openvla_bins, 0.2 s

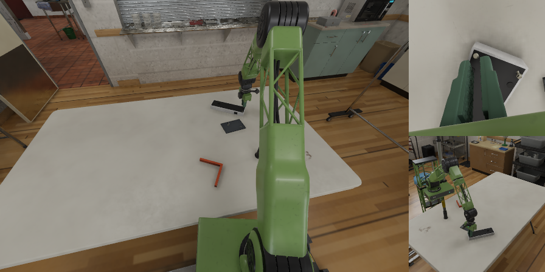R 292 -223 1146, 12 58 80, 23 77 -59, 11. Base. Head 2 48. Camera 746, 0 -67 -74

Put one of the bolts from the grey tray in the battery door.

125 123 114 121 120 106 27 128 128 128 128 128
